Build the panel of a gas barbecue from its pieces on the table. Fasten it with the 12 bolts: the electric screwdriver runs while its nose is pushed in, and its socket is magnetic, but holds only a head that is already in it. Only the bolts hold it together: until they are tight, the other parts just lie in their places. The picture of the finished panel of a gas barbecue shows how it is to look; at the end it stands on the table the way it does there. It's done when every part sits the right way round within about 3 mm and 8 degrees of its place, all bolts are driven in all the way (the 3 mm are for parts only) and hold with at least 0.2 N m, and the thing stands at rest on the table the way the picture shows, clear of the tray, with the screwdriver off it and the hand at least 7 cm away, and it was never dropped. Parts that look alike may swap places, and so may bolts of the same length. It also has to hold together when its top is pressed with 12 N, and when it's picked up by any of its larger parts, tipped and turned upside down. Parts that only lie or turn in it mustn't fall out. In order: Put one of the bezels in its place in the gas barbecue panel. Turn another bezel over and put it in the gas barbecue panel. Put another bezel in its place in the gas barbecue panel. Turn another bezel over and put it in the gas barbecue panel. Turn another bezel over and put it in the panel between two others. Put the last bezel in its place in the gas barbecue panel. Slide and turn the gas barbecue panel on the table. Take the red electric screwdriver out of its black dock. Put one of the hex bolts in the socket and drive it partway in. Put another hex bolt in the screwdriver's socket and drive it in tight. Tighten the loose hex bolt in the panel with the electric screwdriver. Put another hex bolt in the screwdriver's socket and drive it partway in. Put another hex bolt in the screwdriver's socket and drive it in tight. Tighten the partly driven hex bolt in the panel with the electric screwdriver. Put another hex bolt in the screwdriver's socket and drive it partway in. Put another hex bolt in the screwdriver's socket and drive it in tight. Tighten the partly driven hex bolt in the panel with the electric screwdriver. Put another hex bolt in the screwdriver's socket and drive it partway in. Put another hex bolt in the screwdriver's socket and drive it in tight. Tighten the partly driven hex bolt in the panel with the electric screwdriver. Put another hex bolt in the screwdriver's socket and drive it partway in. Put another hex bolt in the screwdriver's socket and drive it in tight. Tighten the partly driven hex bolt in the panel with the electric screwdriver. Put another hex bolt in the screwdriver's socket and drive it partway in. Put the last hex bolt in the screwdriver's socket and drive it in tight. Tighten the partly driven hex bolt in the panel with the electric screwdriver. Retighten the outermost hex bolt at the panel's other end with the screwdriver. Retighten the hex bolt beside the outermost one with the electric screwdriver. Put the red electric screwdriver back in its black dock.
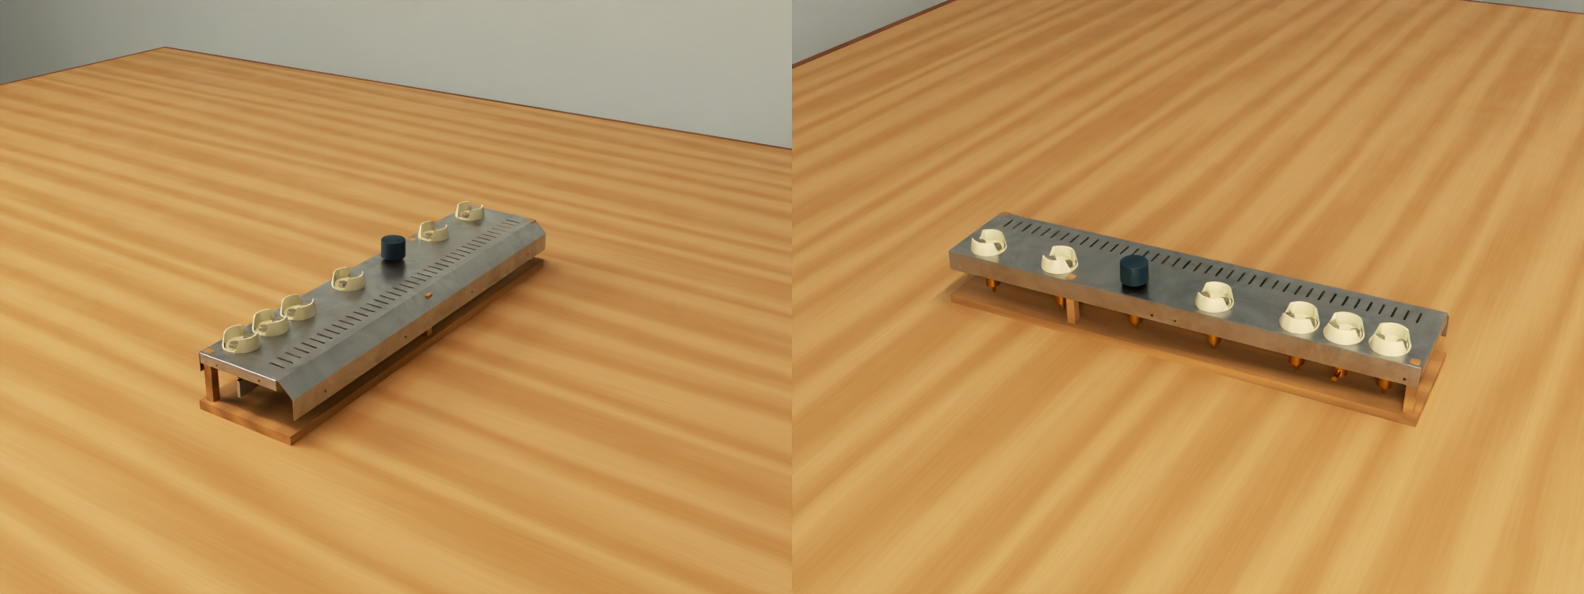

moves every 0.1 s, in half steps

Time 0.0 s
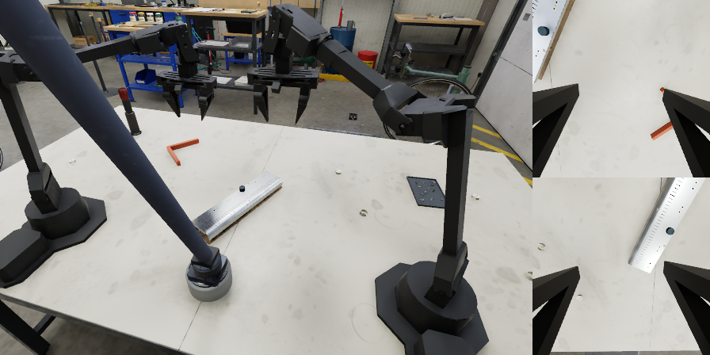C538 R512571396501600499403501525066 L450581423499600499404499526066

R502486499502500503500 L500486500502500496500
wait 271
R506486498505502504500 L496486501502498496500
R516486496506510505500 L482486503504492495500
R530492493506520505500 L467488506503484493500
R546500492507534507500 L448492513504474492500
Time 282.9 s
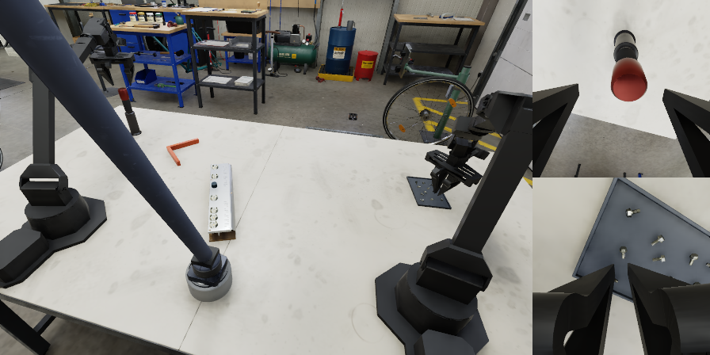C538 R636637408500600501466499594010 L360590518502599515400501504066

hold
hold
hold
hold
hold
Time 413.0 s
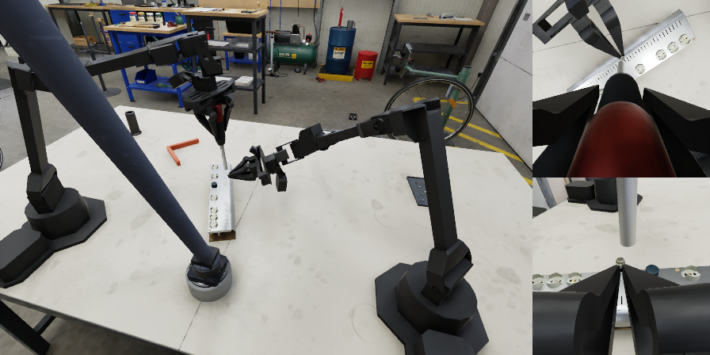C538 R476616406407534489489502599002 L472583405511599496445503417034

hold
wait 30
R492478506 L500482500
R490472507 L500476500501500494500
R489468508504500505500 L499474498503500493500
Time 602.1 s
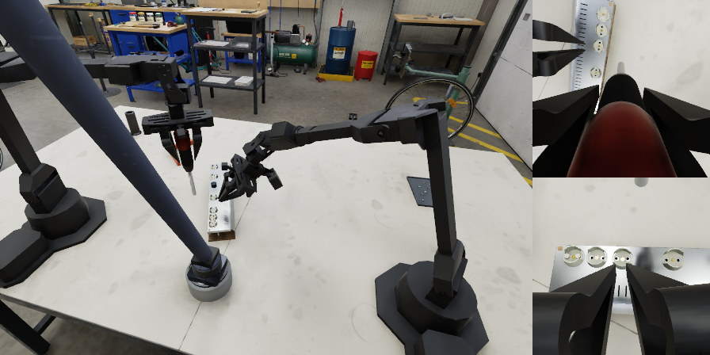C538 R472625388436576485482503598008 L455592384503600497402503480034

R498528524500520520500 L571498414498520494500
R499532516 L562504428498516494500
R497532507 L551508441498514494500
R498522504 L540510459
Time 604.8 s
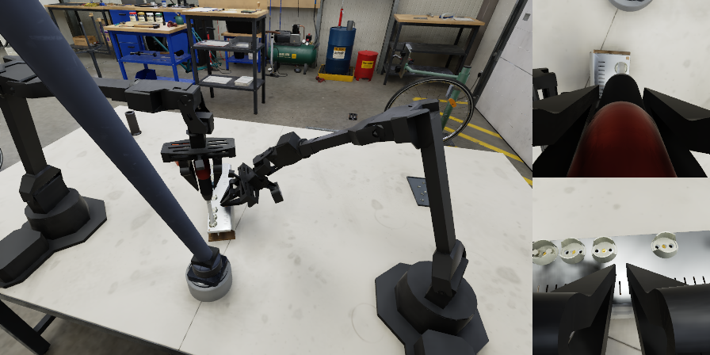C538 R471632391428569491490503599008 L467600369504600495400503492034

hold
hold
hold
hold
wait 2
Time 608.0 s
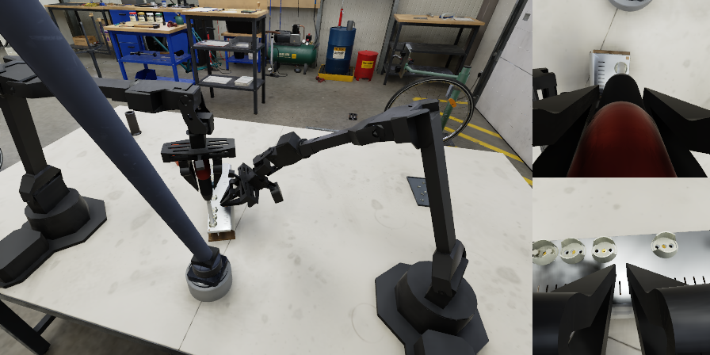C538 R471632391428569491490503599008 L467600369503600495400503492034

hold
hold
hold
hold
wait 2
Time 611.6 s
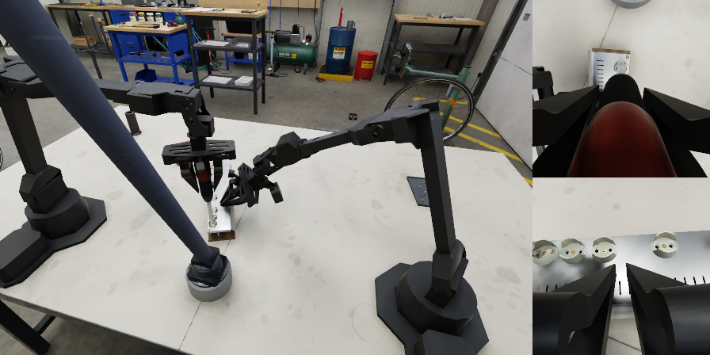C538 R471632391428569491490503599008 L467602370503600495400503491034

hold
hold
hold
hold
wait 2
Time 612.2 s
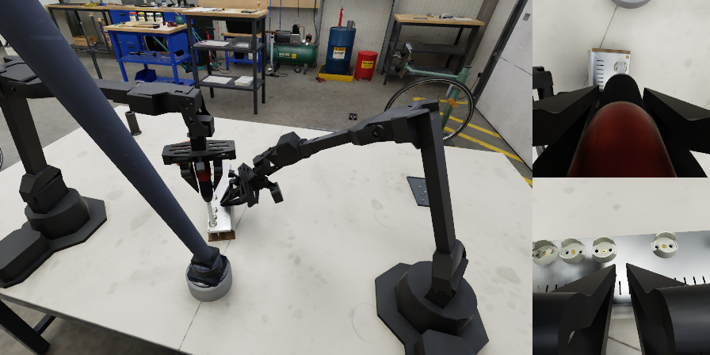C538 R471632391428569491490503599008 L467602370503600495400503491034

hold
hold
hold
hold
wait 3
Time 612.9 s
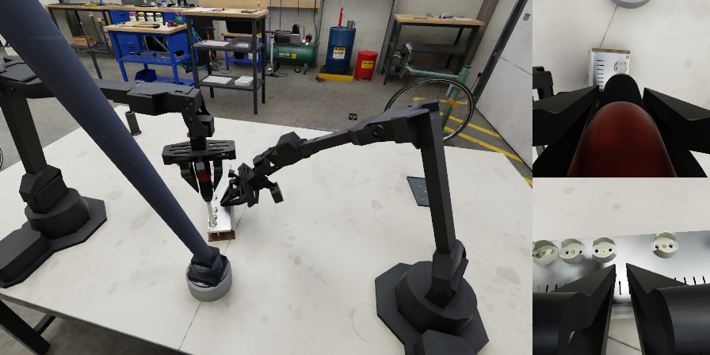C538 R471632391428569491490503599008 L467602370503600495400503491034

hold
hold
hold
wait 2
L503486500
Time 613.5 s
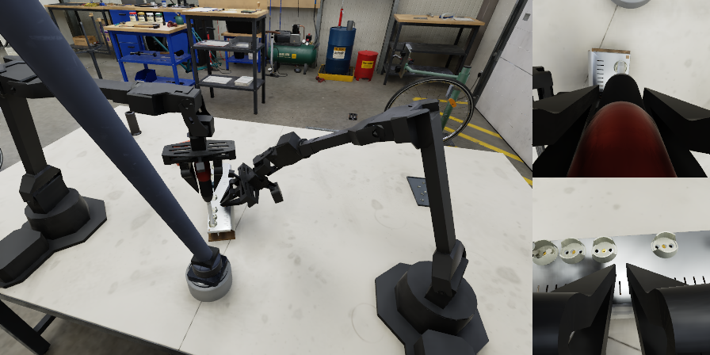C538 R471632391428569491490503599008 L467602370503600495400503491034

L502492499499500496500
L502492499
hold
hold
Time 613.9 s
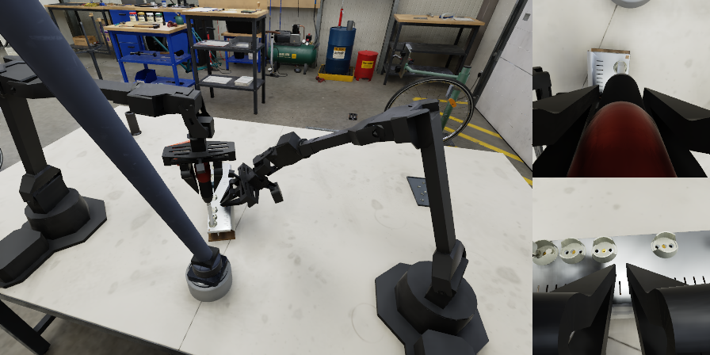C538 R471632391428569491490503599008 L467603370503600495400503491034

hold
hold
hold
hold
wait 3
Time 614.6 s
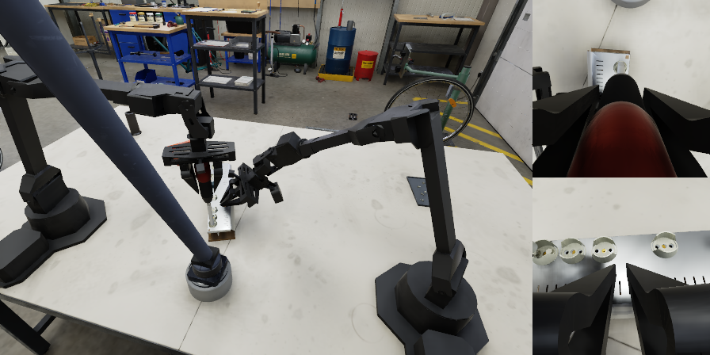C538 R471632391428569491490503599008 L467603370503600495400503491034

hold
hold
hold
hold
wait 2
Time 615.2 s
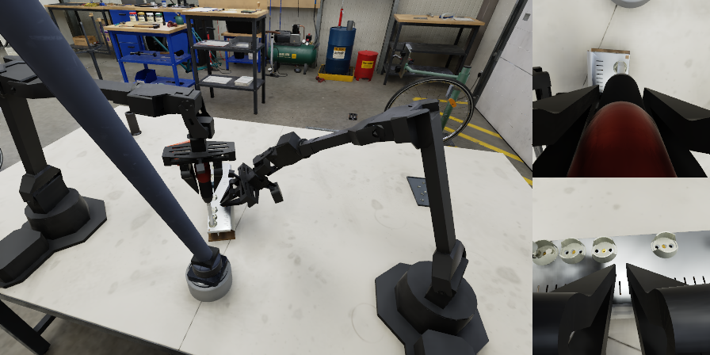C538 R471632391428569491490503599008 L467603370503600495400503491034

hold
hold
hold
hold
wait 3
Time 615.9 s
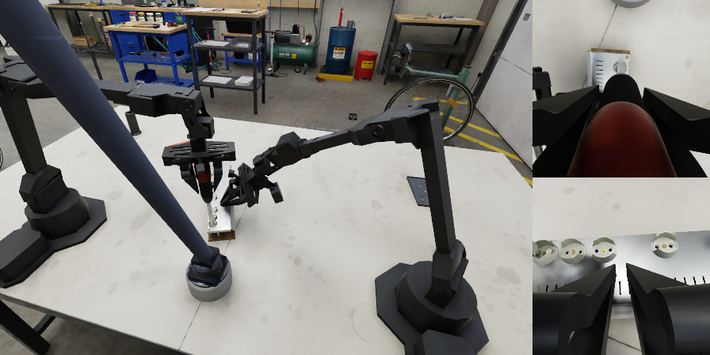C538 R471632391428569491490503599008 L467603370503600495400502491034

hold
hold
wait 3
L503484500
L502470499500500490500
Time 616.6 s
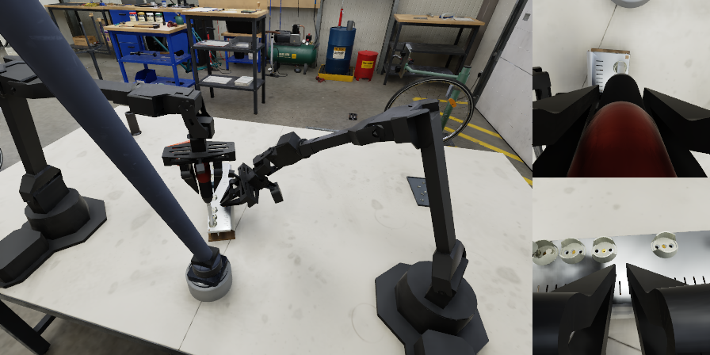C538 R471632391428569491490503599008 L467603370503600495400502491034

L502454499499502488500
L503448498501502487500
L503446498
L503448498
L503454498
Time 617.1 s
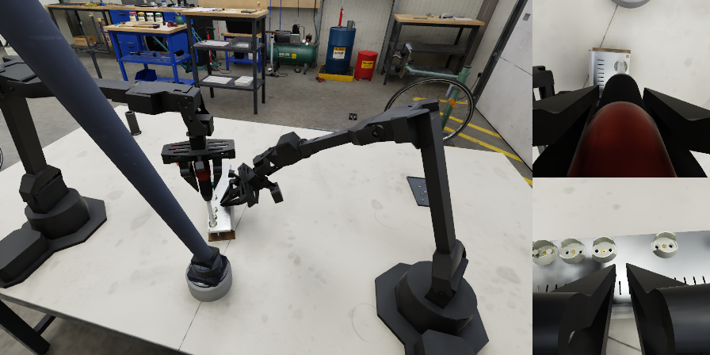C538 R471632391428569491490503599008 L467601370504600495400503491034

hold
hold
hold
hold
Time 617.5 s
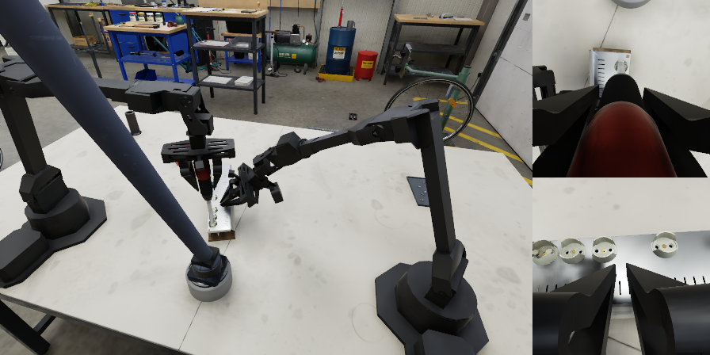C538 R471632391428569491490503599008 L467601370504600495400503491034

hold
hold
hold
hold
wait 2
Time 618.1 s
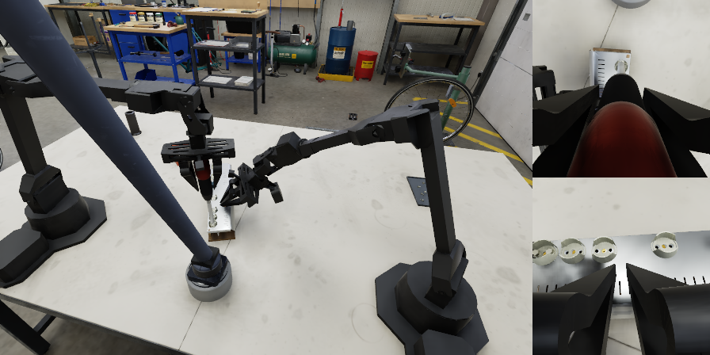C538 R471632391428569491490503599008 L467601370504600495400503491034

hold
hold
hold
hold
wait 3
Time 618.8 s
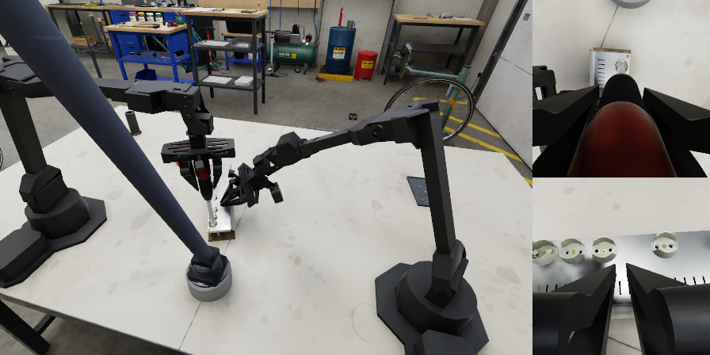C538 R471632391428569491490503599008 L467601370504600495400503491034

hold
hold
hold
hold
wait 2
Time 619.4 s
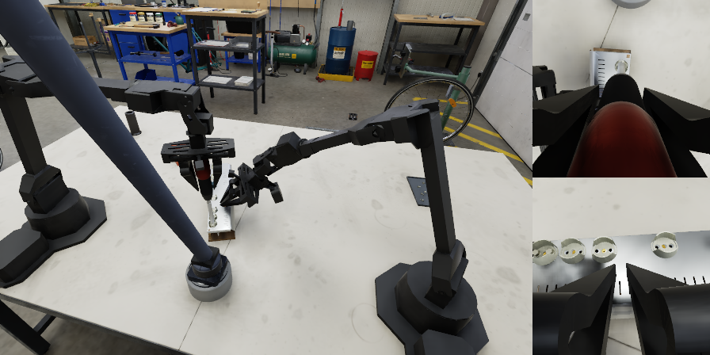C538 R471632391428569491490503599008 L467601370504600495400504491034

hold
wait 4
L502464499
L502472499499500491500
L500484500500500493500
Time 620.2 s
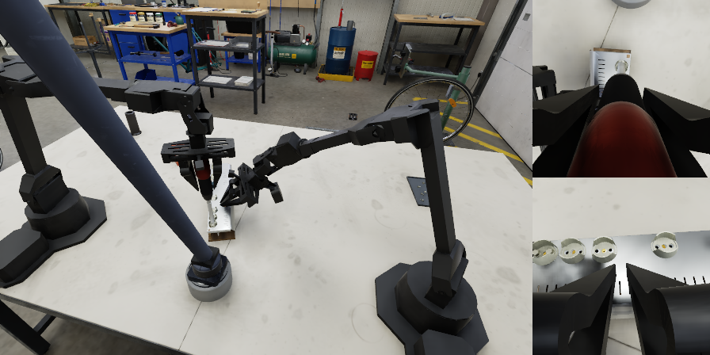C538 R471632391428569491490503599008 L467601370504600495400504491034

L498488501501500494500
hold
L501482502
hold
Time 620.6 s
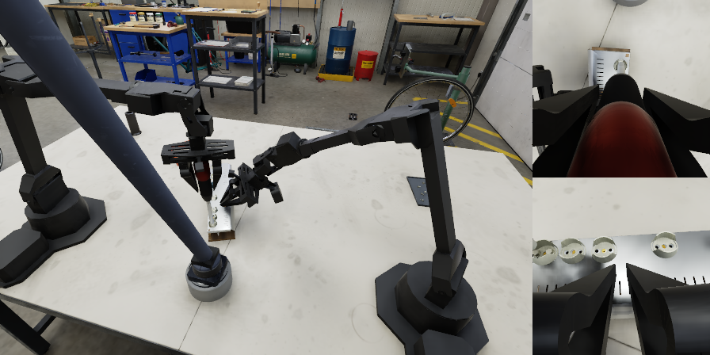C538 R471632391428569491490503599008 L467602370504600496400503491034

hold
hold
hold
hold
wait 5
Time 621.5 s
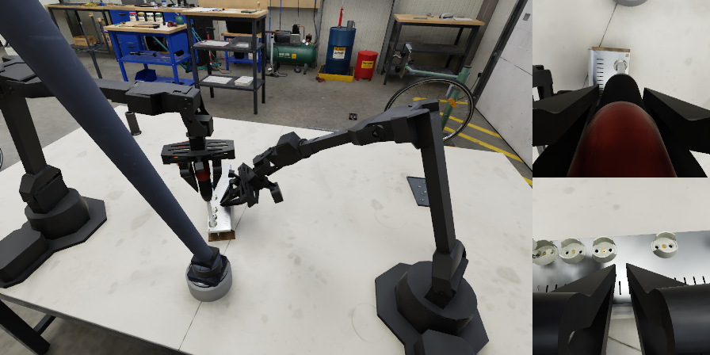C538 R471632391428569491490503599008 L467602370504600496400503491034

hold
hold
hold
hold
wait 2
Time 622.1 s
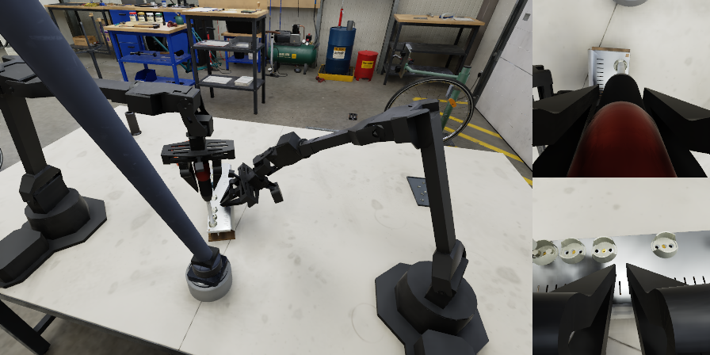C538 R471632391428569491490503599008 L467602370504600496400503491034

hold
hold
hold
hold
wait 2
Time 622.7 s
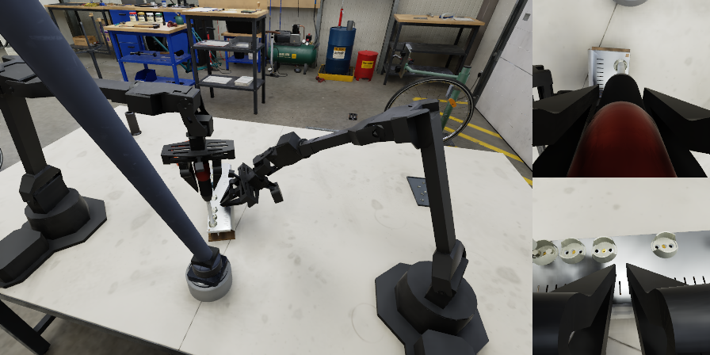C538 R471632391428569491490503599008 L467602370504600496400503491034

hold
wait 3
L503480498
L502482496
hold
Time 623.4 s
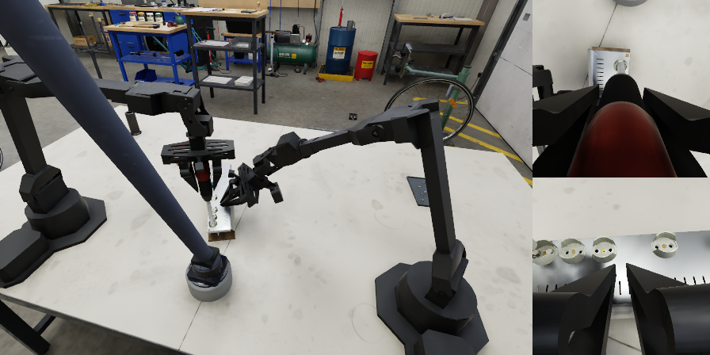C538 R471632391428569491490503599008 L467602370504600496400503491034

hold
L502482496
hold
hold
hold
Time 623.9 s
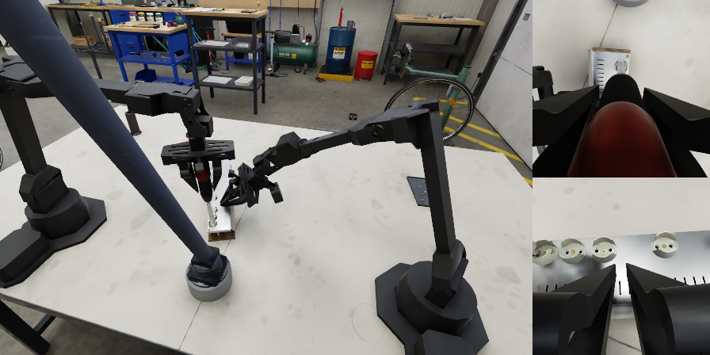C538 R471632391428569491490503599008 L467602370504600496400503491034

hold
hold
hold
hold
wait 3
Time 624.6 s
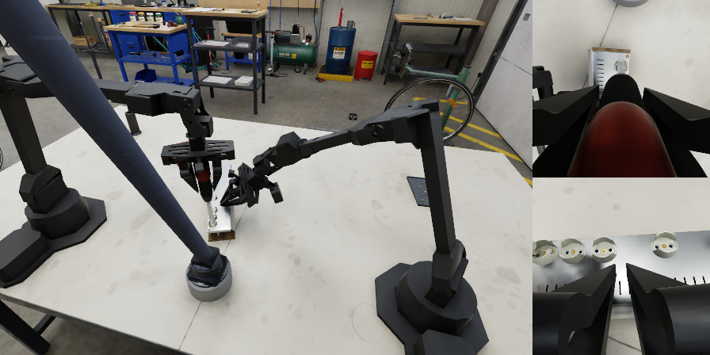C538 R471632391428569491490503599008 L467602370504600496400503491034

hold
hold
hold
hold
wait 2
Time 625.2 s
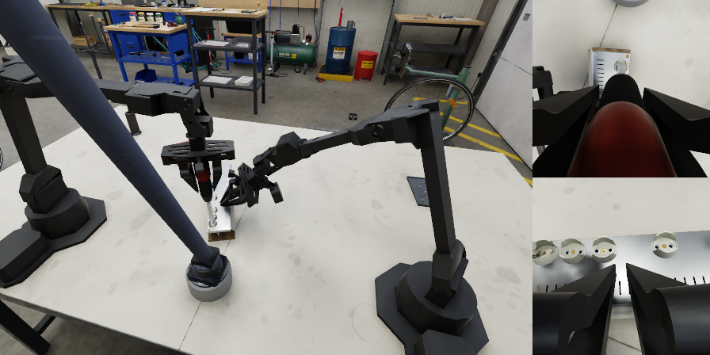C538 R471632391428569491490503599008 L467602370504600496400503491034

hold
hold
hold
hold
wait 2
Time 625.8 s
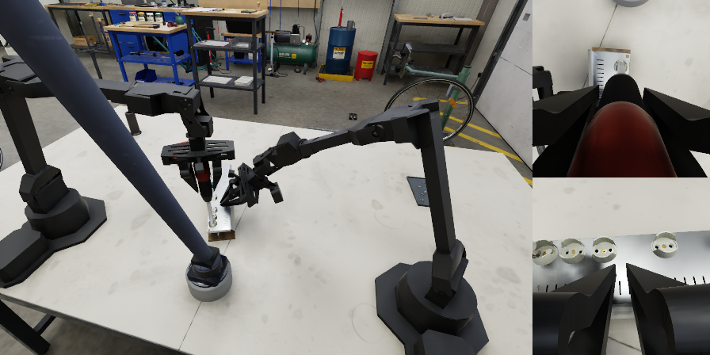C538 R471632391428569491490503599008 L467602370504600496400503491034

hold
hold
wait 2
L502482499
L502486499
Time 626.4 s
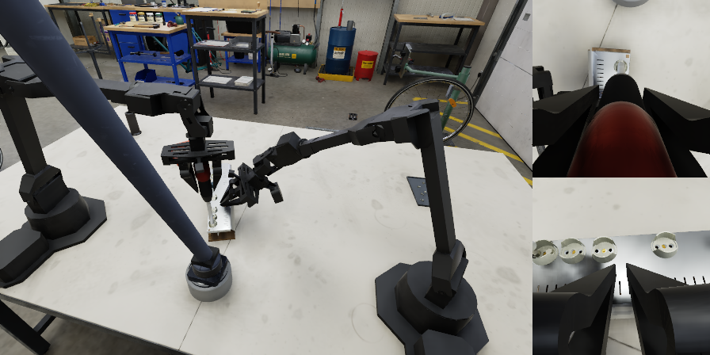C538 R471632391428569491490503599008 L467602370504600496400503491034

L503488500
L503488500
hold
hold
